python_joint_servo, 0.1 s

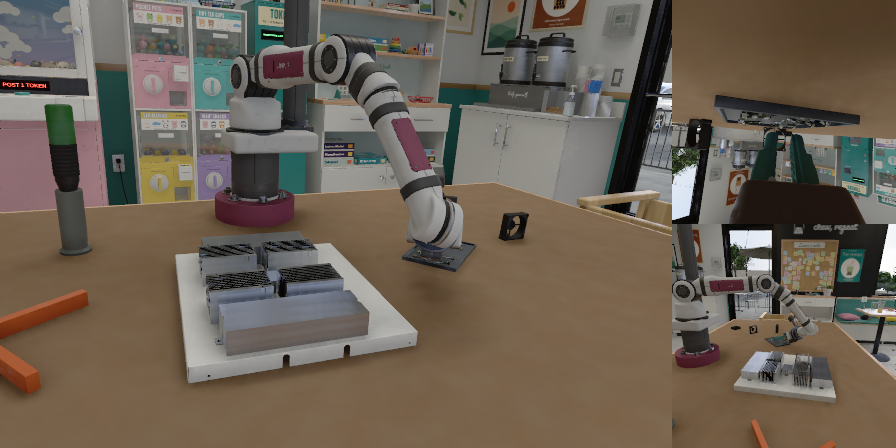R joints -11 78 62 7 115 -8, 323 235 29, -70 58 -41, -64 -77 0, 12. Camera 949 -277 298, -85 43 -30, 43 90 5
arm.servo_j([-0.188, 1.361, 1.079, 0.115, 2.005, -0.140])
arm.gripper.move(0.012)

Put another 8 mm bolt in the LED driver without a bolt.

arm.servo_j([-0.186, 1.362, 1.086, 0.126, 1.993, -0.137])
